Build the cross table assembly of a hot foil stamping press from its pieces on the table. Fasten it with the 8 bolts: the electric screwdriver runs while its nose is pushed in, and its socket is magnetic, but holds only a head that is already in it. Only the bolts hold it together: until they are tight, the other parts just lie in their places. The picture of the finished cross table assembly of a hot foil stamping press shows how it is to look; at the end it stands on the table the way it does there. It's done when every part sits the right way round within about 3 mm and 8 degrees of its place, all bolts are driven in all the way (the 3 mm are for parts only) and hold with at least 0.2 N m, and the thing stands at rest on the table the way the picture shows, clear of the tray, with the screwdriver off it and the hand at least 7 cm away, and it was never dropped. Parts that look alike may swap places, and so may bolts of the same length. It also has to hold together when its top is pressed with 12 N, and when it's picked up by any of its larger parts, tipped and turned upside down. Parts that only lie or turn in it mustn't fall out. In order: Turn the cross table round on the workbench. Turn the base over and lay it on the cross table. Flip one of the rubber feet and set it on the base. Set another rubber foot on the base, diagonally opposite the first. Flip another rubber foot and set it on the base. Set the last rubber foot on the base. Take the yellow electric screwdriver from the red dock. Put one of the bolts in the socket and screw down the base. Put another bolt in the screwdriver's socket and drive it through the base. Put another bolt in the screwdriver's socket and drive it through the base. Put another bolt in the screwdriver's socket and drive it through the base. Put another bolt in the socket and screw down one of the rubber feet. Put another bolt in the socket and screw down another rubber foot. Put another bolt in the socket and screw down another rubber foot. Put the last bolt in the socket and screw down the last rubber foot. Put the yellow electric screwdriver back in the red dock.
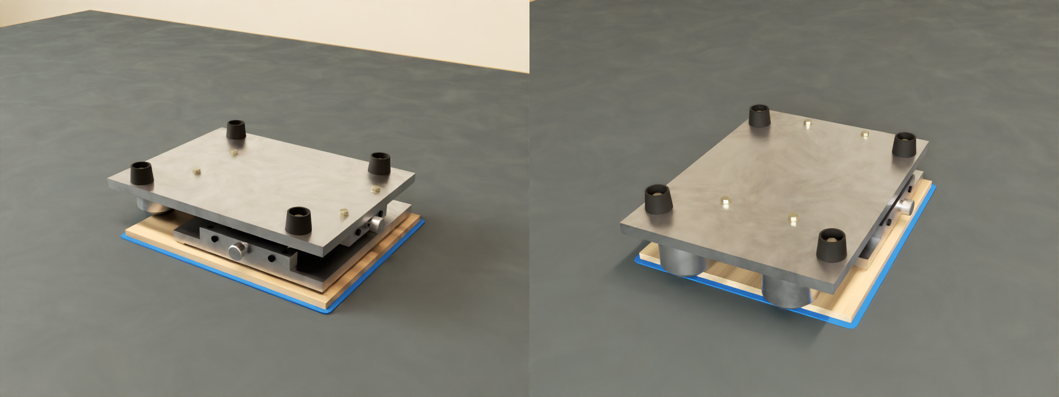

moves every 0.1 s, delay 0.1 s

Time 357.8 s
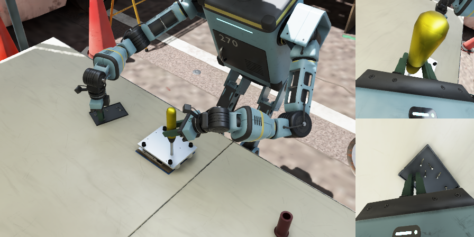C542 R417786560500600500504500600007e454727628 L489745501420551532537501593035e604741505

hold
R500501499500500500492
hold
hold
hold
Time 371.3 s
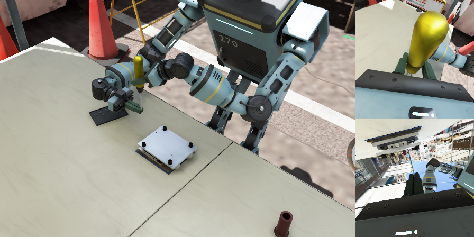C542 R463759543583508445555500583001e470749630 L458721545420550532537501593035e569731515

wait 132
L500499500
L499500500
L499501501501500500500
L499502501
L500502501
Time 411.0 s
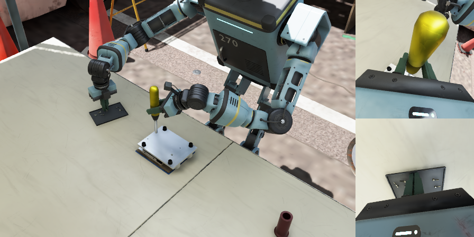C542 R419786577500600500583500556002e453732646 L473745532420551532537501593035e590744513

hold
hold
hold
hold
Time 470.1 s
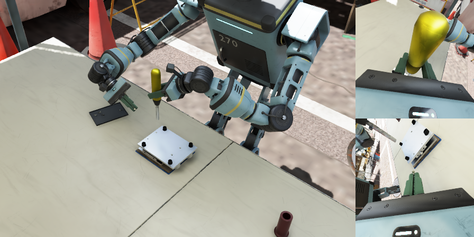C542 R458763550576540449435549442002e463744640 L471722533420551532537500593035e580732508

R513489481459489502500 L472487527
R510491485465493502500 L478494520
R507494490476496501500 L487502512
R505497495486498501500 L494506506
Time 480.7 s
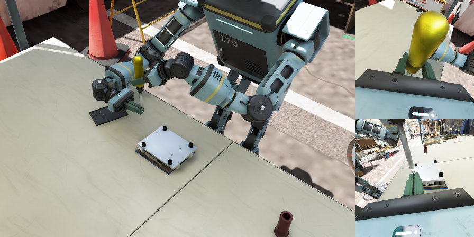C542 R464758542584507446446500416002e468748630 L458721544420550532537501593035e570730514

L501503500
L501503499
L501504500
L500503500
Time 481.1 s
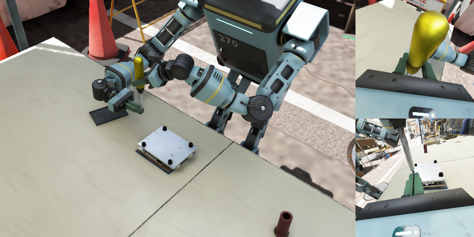C542 R464758542584507446446500416002e468748630 L459722544420551532537501593035e570731514

L500504500
R500500500 L500504500
L500505500
L500506500
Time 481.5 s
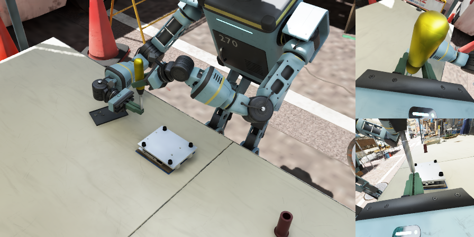C542 R464758542584507446446500416002e468748630 L459723544420550532537501593035e571731514

L500507500
L501507500
L501506500500500499500
L500505500
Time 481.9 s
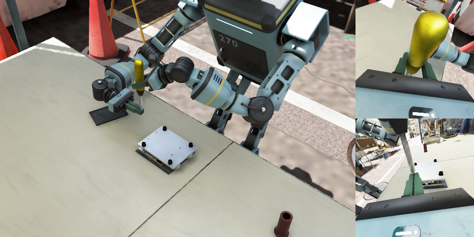C542 R464759542584508446446500416001e468748630 L459725544419550532537501593035e571732514

L500502500
L500499500
L501498500
L501498500500500500500
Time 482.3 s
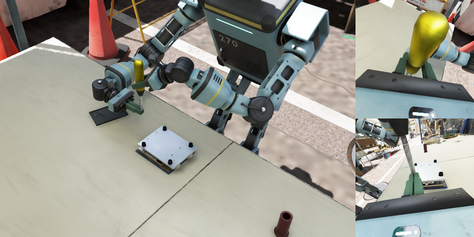C542 R464758542584507446446500416001e468748630 L458725544420550532537501593035e571732514

hold
hold
hold
hold
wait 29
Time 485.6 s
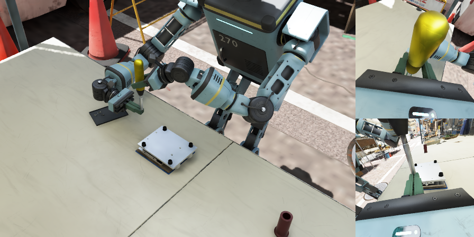C542 R464758542584507446446500416001e468748630 L459724544420550532537501593035e571732514

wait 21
R500500500500500500523
hold
hold
hold
hold
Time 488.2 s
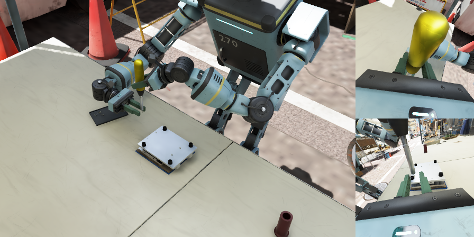C542 R464758542584507446446500416024e468748630 L459725544420551532537501593035e571732514

R499500501 L500497500
R497500503 L500494500
R492500507 L500491499
R488499511500500501487 L501489496
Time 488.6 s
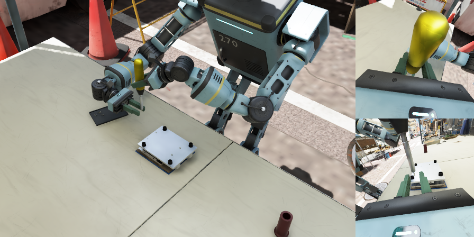C542 R463758543584507446446500416024e468747631 L459723544420550532537501593035e571731514

R484500514500499505500 L504493489
R482502517500499512500 L508501481
R482506520501497522500e488492515 L510513472
R484511521502495531500 L509523467
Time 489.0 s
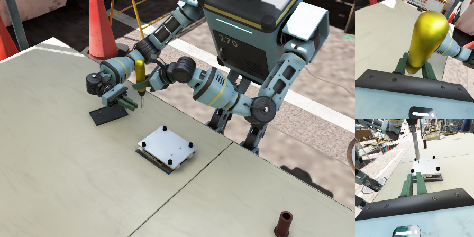C542 R456759549583518447447493415011e464745633 L461722538420550532537501593035e572730512

R486513522502491537500 L509527467
R487516524503488542500 L508527471
R486516525505485543500 L506523479
R485515525507483542500 L504517489
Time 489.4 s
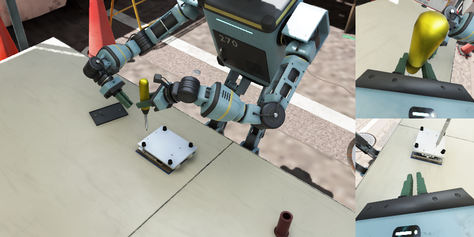C542 R449766560562568462476471408011e457739645 L465735524420550532537501593035e581735509

R483513526510480540500 L502512495
R483513527512478538500 L500508499
R485512524513479534500 L500504500
R487512520512482528500e496494503
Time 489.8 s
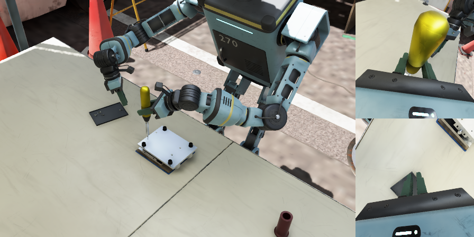C542 R443772570526595485515481403011e453733650 L465739523420550532537501593035e583736509

R490512514510487520500
R494514510507491513500
R497512506504495507500
R499509503
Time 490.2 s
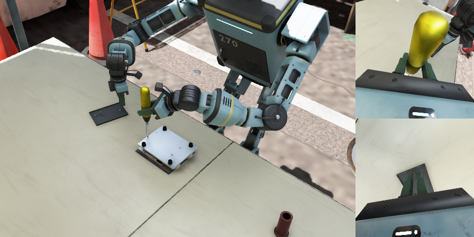C542 R439777576501600500535500406011e452732651 L465739523420550532537501593035e583736509

R500505500
hold
L500499500
hold
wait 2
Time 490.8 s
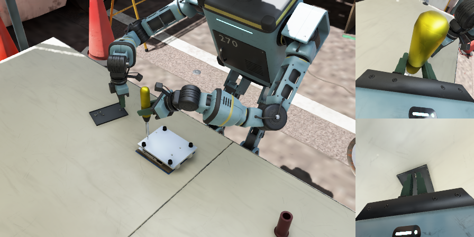C542 R439779576500600501536500407011e452732651 L465739523420550532537501593035e583736509

hold
hold
hold
hold
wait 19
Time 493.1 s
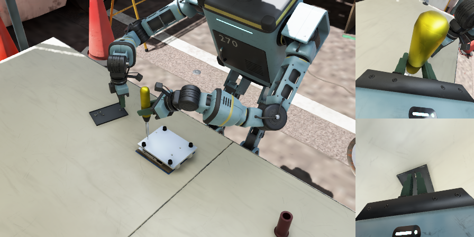C542 R439779576500600501536500407011e452732651 L465739523420550532537501593035e583736510

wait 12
L500499500
L500500500
L500502500
L500503500
L500504500
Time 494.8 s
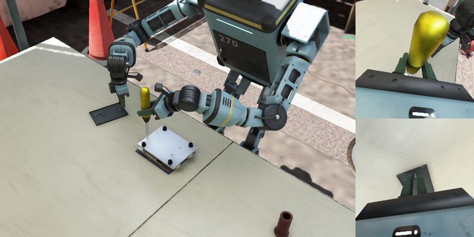C542 R439779576500600501536500407011e452732651 L465740523420550532537501593035e583737510

L500503500
L501503500
L501504500500500499500
L500506500
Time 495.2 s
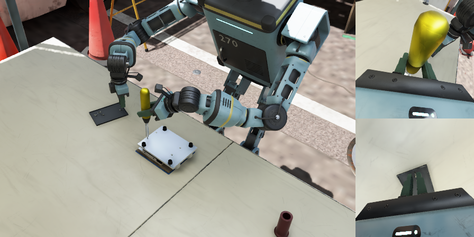C542 R439779576500600501536500407011e452732651 L465741523420550532537501593035e583737510

L500507500
L500502500
hold
hold
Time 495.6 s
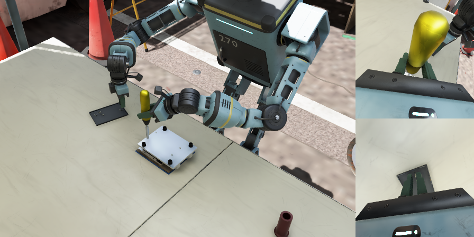C542 R439779576500600501536500407011e452732651 L465743523420551532537501593035e583738510

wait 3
L500501500
L500503500
L500504500
L500504500
L500504500
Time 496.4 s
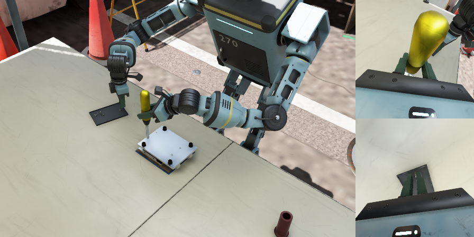C542 R439779576500600501536500407011e452732651 L465743523420551532537501593035e583738510

L500504500
L500504500
hold
L500504500500500499500
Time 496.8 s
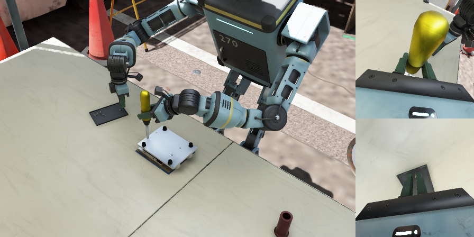C542 R439779576500600501536500407011e452732651 L465744523420551532537501593035e583738510

hold
hold
L500504500
hold
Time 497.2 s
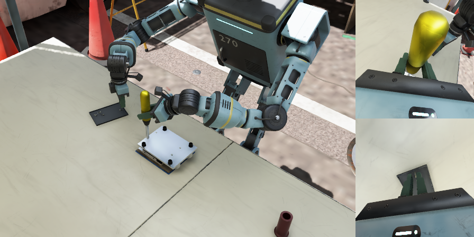C542 R439779576500600501536500407011e452732651 L465744523420551532537501593035e583738511

L500505500
hold
hold
L500505500
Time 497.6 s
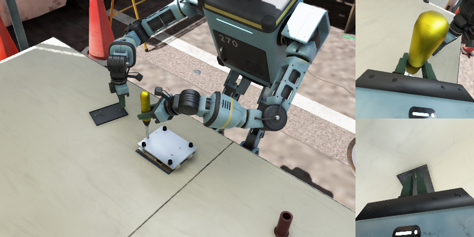C542 R439779576500600501536500407011e452732651 L465744523420551532537501593035e583738511

hold
hold
L500505500
hold
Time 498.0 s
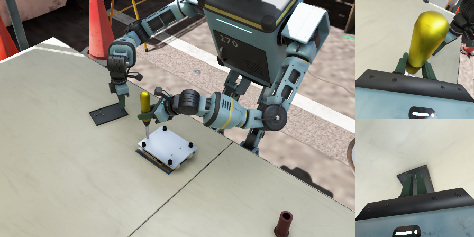C542 R439779576500600501536500407011e452732651 L465744523420551532537501593035e583738511

hold
L500505500
hold
L500506500
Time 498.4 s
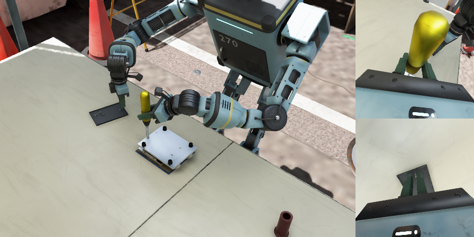C542 R439779576500600501536500407011e452732651 L465744523420551532537501593035e583738511

hold
hold
hold
hold
